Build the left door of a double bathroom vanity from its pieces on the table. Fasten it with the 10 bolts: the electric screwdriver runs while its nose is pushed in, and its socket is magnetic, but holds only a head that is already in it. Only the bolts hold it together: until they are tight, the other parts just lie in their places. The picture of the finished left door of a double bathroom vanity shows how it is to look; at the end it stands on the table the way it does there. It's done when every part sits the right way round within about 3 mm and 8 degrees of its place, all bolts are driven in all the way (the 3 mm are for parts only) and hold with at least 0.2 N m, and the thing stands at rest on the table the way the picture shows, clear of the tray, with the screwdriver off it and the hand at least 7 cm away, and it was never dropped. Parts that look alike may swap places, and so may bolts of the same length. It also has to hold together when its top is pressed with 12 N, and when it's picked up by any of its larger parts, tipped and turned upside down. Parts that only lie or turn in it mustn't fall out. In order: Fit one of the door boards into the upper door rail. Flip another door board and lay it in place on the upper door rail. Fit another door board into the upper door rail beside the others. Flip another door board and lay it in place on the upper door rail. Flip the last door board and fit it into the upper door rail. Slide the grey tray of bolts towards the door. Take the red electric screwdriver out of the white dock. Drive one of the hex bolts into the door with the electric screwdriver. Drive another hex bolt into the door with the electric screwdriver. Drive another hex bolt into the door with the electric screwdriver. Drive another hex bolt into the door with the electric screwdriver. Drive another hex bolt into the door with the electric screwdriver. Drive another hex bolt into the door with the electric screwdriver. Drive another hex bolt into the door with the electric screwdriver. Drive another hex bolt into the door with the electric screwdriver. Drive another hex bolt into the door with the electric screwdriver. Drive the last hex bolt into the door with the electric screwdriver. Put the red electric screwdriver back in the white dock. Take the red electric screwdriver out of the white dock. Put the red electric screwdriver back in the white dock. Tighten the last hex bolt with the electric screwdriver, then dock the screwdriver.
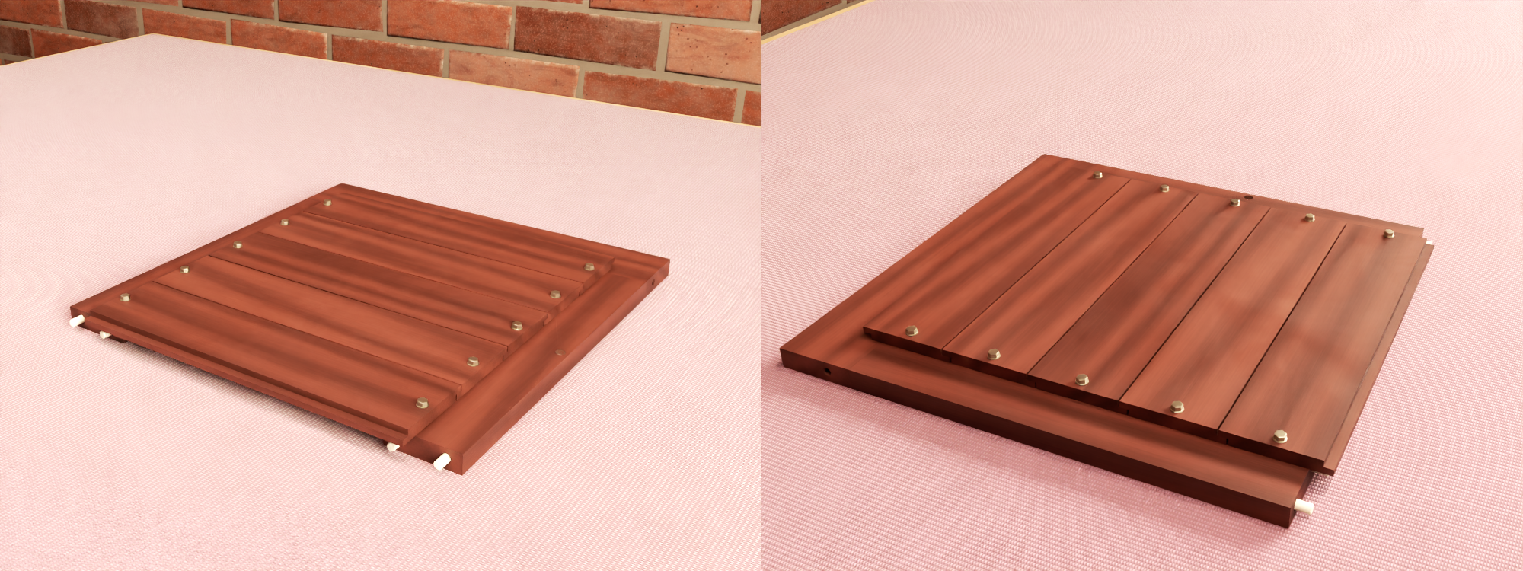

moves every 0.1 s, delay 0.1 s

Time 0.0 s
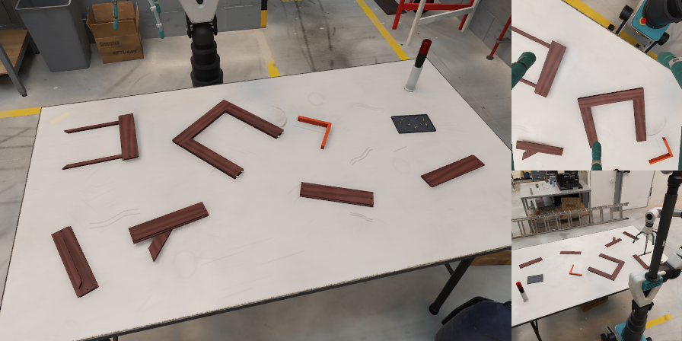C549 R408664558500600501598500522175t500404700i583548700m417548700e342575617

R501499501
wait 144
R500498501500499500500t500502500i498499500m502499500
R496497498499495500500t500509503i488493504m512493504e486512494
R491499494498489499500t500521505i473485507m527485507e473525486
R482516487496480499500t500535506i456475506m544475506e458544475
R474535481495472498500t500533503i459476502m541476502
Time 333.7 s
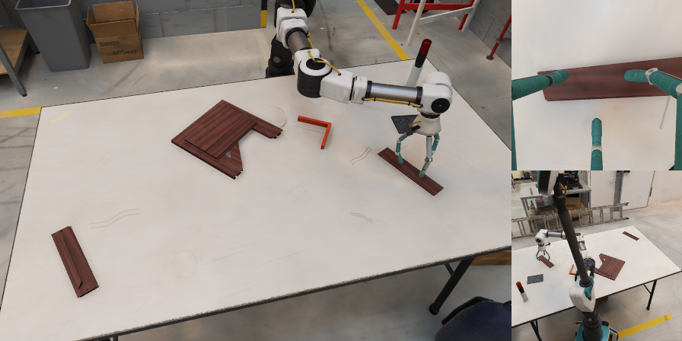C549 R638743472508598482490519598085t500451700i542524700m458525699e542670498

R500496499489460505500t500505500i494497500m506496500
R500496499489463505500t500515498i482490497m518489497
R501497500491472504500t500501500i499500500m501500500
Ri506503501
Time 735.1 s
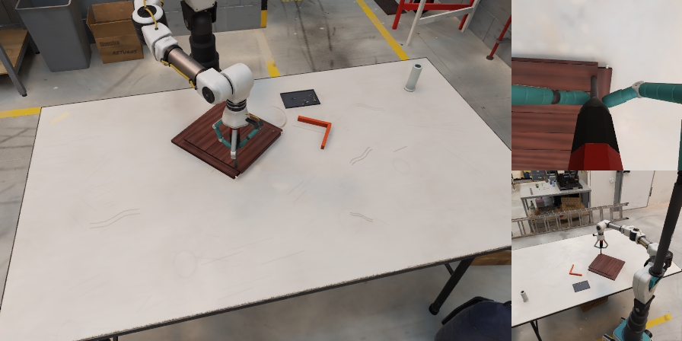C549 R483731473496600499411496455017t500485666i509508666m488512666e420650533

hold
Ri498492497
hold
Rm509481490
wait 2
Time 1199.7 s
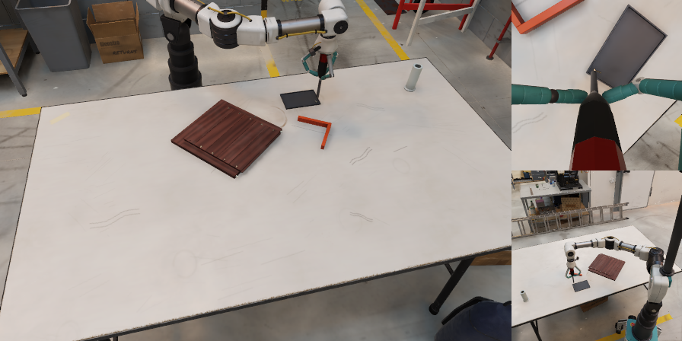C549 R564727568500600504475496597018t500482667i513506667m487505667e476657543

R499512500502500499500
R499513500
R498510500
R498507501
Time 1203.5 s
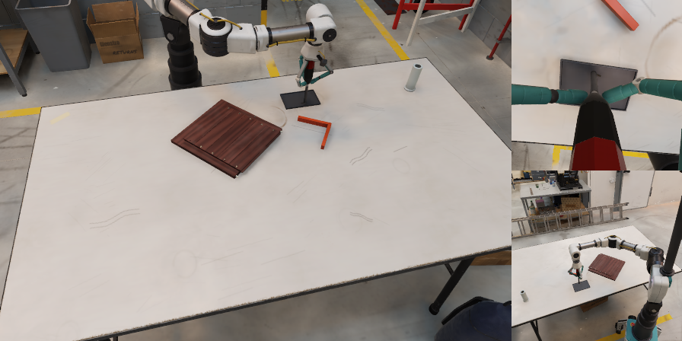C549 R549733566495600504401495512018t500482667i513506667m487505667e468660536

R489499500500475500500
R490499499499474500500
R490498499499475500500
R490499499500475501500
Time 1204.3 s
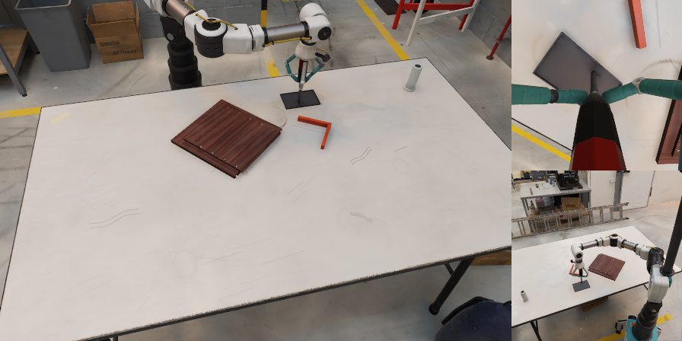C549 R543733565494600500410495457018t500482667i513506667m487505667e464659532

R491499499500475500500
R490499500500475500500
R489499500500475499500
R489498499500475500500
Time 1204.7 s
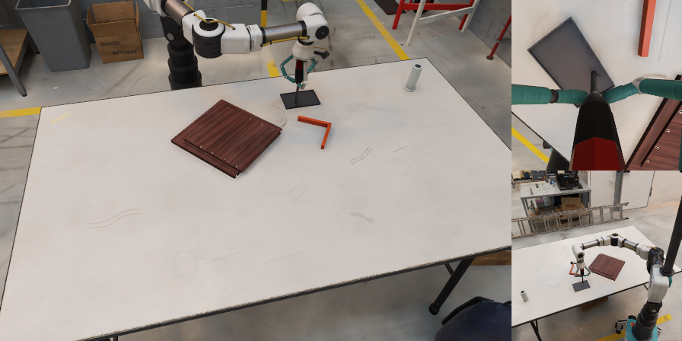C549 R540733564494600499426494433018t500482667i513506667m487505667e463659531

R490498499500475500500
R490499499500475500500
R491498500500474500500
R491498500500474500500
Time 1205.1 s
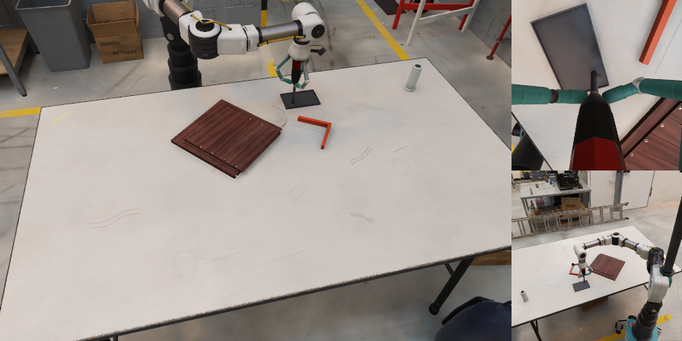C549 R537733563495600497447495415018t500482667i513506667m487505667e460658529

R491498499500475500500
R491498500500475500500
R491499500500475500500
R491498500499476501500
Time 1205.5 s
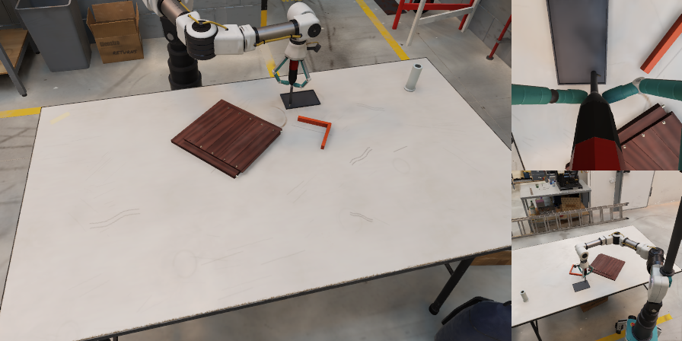C549 R534733563496600496473495404018t500482667i513506667m487505667e457658527

R492498498499479501500
R493499497499484501500
R495499495500493500500
R497499494500500500500
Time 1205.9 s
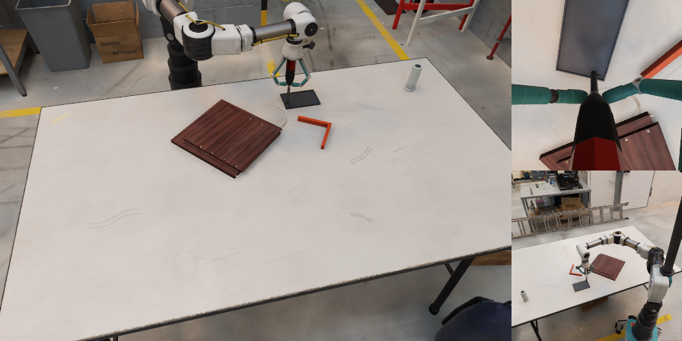C549 R532733562497600494497494400018t500482667i513506667m487505667e455658526

R498499495500503500500
hold
hold
Rm506492495
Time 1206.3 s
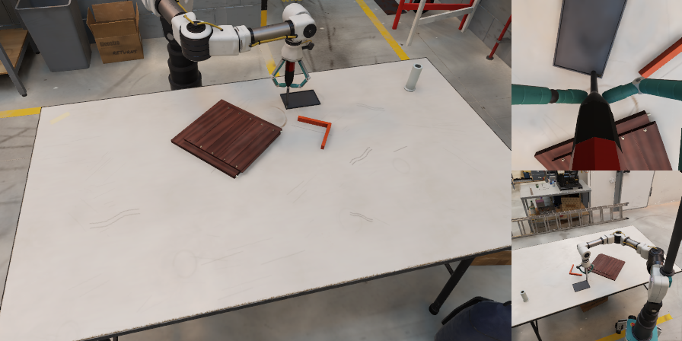C549 R531733560497600495497495400018t500482667i513506667m487505667e454658525

hold
hold
Re500512502
R500497501
R499495502
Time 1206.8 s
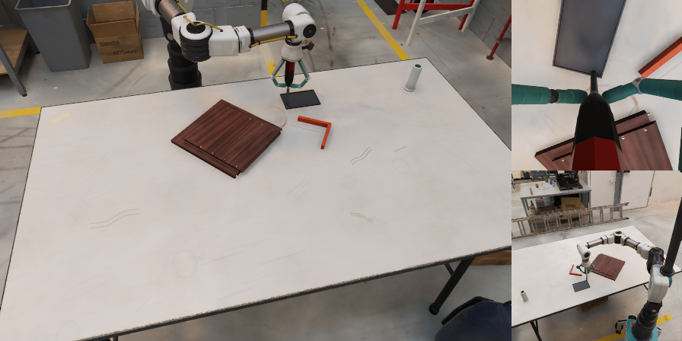C549 R531733560497600495497495400018t500482667i513506667m487505667e454660525

R499492504497503500500
R499489508494508500500
R499489514489515498500
R499492520484522497500
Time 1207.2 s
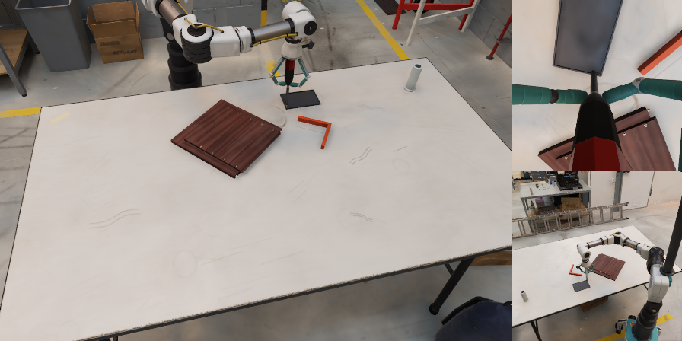C549 R531732560496600491492491401018t500482667i513506667m487505667e455660526

R498496523480526495500
R498499525479529494500
R498501525478529492500e534488526
R498503525478529490500e536480530
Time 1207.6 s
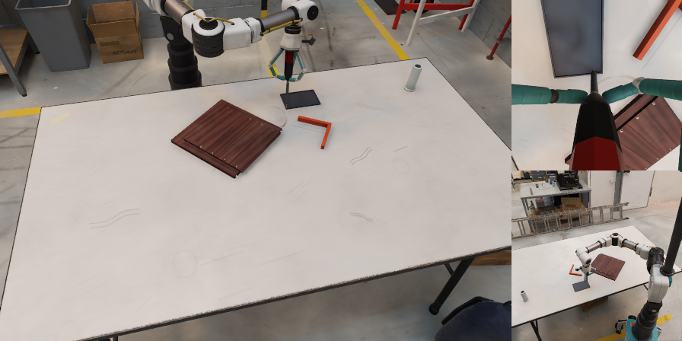C549 R530731567495595469461470413018t500482667i513506667m487505667e466658533

R498504524478528488500e537474534
R498505523478527487500e537474538
R498508524477525486500e540476546
R498512525475521486500e543480557
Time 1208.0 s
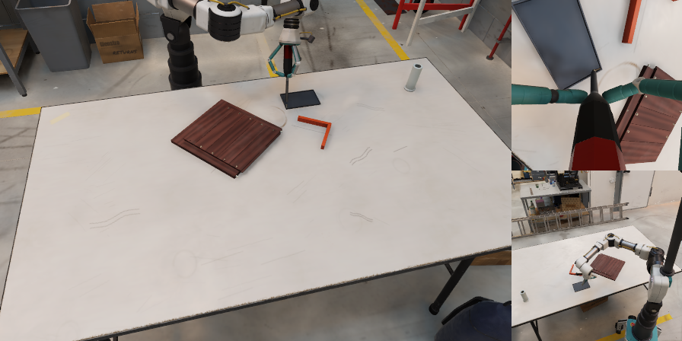C549 R530732572495587450436459435018t500482667i513506667m487505667e475651542

R498517527472516487500e545486569
R498520527470512488500e544494580
R498523527469510489500e539504587
R499524524470508488500
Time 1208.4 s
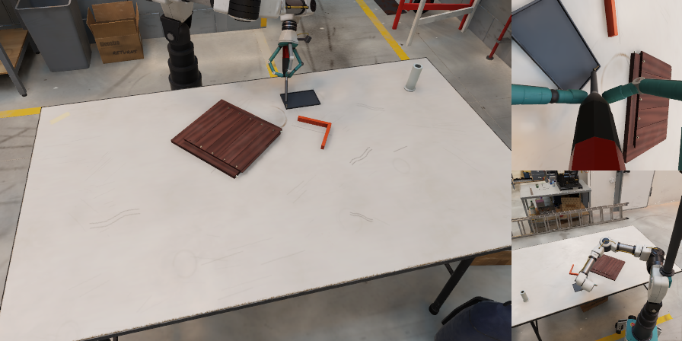C549 R530737578494568427421452463018t500482667i513506667m487504667e490646562

R499520519475506490500
R499512513485503493500
Ri490488491
R499500502
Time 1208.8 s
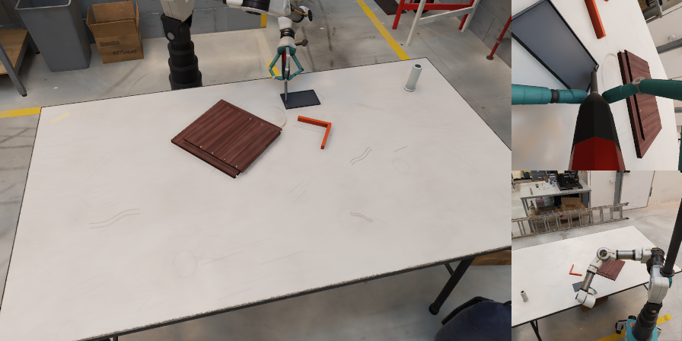C549 R530742583494547412414452481018t500482667i513506667m487504667e499653585

hold
hold
hold
Rm506493495
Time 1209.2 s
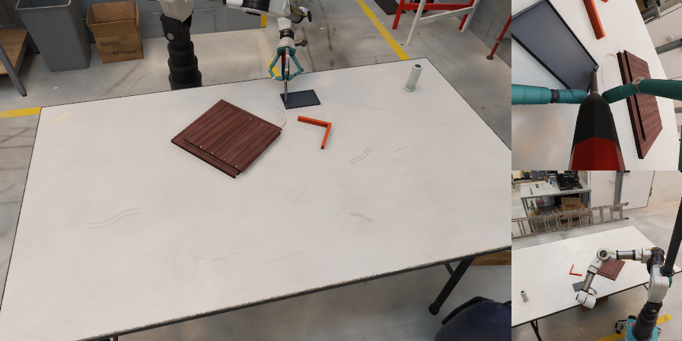C549 R530742582494546412414453481018t500482667i513506667m487504667e499653586

hold
hold
hold
hold
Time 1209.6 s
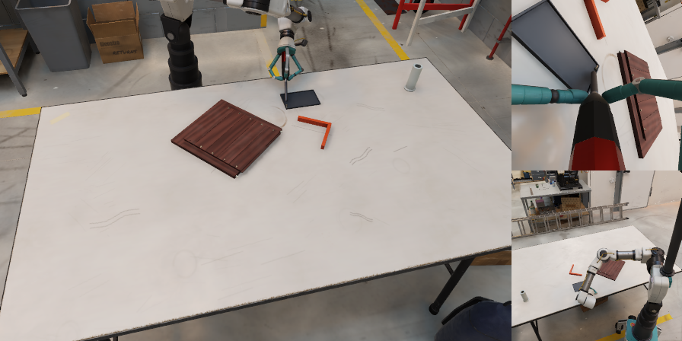C549 R530742583494546412414453481018t500482667i513506667m487505667e499653587

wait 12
Rm507493495
hold
hold
R499498500i489488491
R499500497
R499501494
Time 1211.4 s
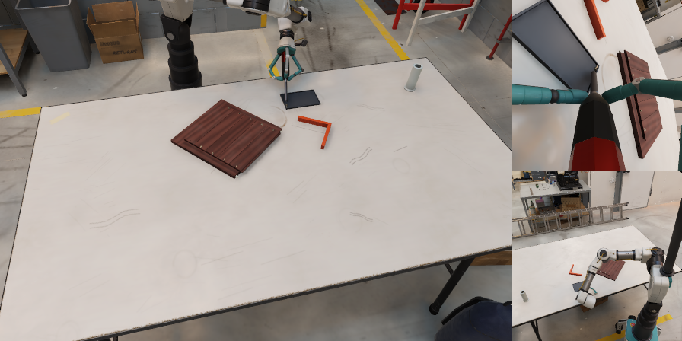C549 R530742583494546412414453481018t500482667i513506667m487505667e499653586

R499501493
R499501494
R499500495
R499499496
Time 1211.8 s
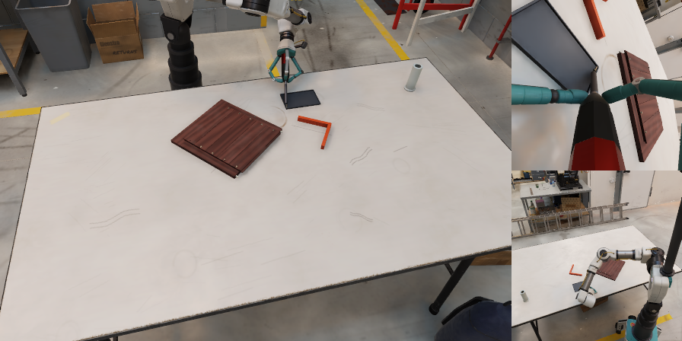C549 R530743580494546412414453481018t500482667i513506667m487505667e499653585

R500499497
R500499497
R500500498500500500500
R499501499498500500500
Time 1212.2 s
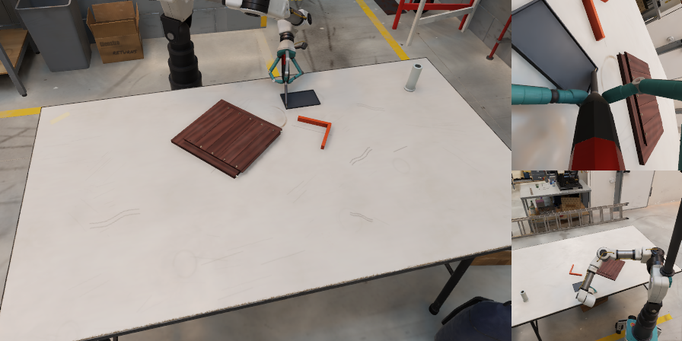C549 R530743579495546411414453481018t500482667i513506667m487504667e498653584

R499504501495500500500
R499505502493500500500
R499507503492500499500m507494495
R499507502492500499500
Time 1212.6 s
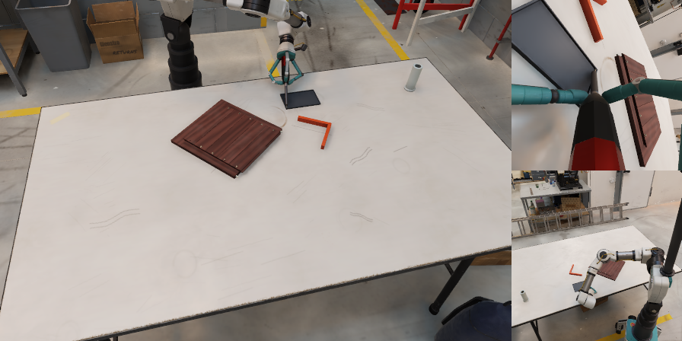C549 R530744579495541409414452483017t500482667i513506667m487504667e499655587

R499508502492500499500
R499507500492500500500
R499506499494500500500
R499504497
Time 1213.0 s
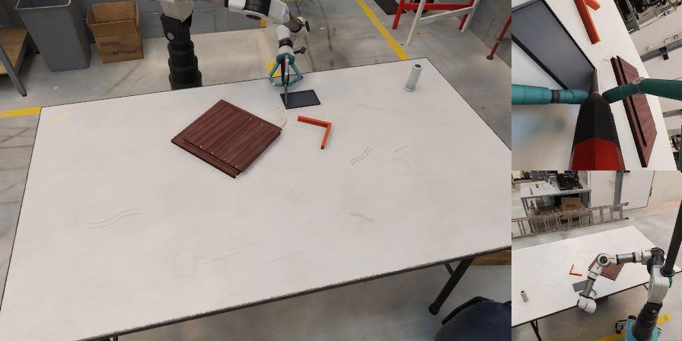C549 R530746579495531405414451488017t500483667i513506667m487505667e500661593

R499502495
R499501494
R499501493
R499501493
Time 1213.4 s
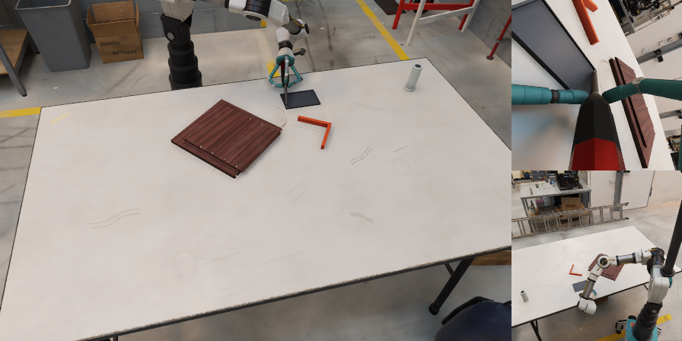C549 R530747579495529404414451489017t500483667i513506667m487505667e500663595

hold
hold
hold
R499499497
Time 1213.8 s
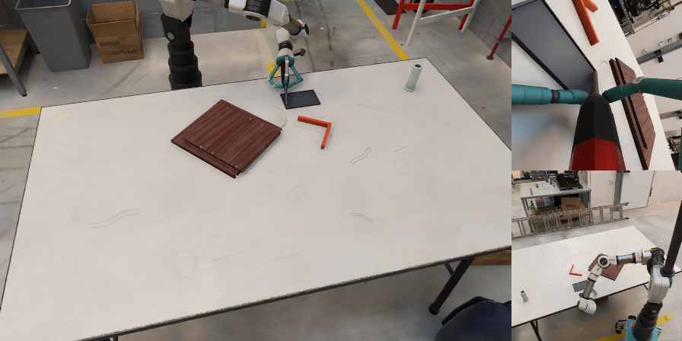C549 R530747578496529404414451489017t500483666i514506667m487505667e499663594

R499497500
R499495503i488488490
R499494506e502495506
R499491507503501500500
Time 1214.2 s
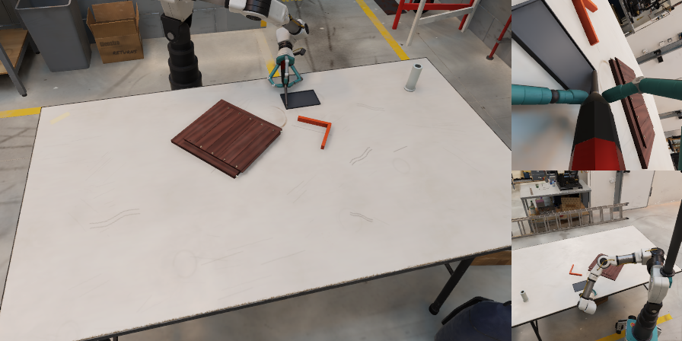C549 R530747579495529404414450489018t500483667i514505667m487504667e500663595

R499486508506501500500
R500478505513501500500i488488490
R501469499522501501500
R501462493530501501500
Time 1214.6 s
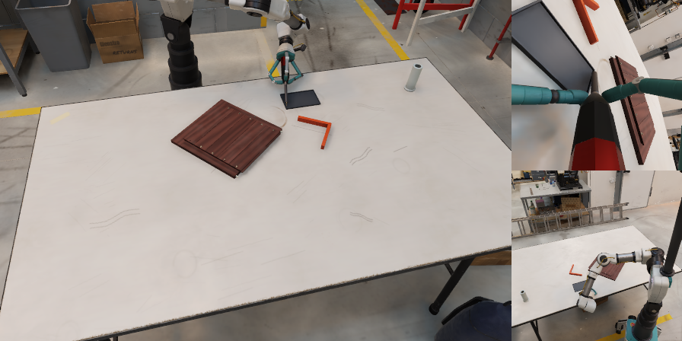C549 R530742581495539408414452484018t500483667i514505667m487505667e500654590

R500459487535501501500
R499460483537500501500
R499462479537500501500m507494494
R499466476537500501500
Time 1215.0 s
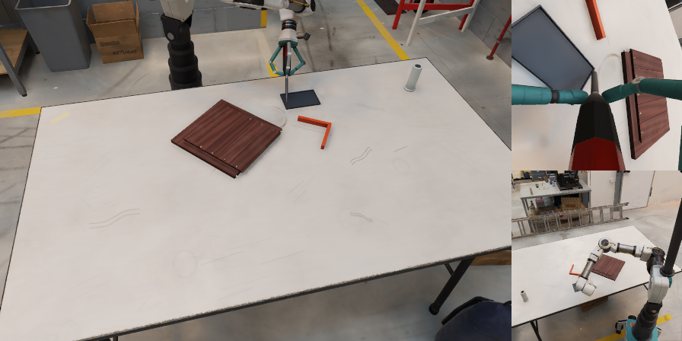C549 R530734578494567426414459469018t500483666i514505667m487505667e494641571

R499469473537501501500t500515491
R499473471537500501500
R499476469537500501500
R499479468536500501500
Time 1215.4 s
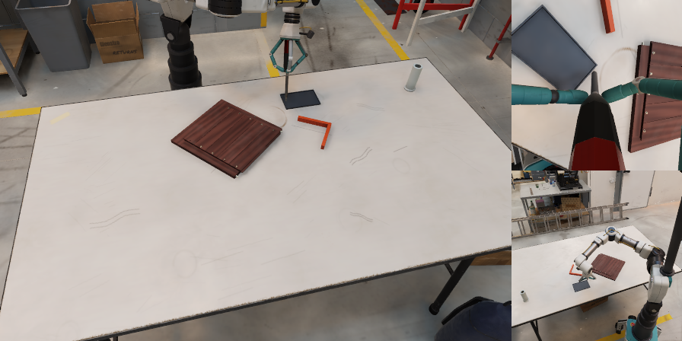C549 R530726570494593464414476454018t500483666i514505667m487505667e471634539

R498483468535500501500
R499486472530500500500
R499491482520500500500i487488490
hold
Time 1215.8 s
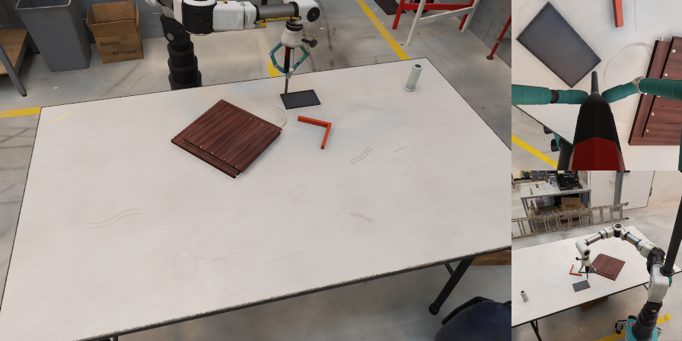C549 R529722564493600495414492449018t500483666i514505667m487505667e458638528

Rt500516491
hold
Rt500515491m508495494
hold
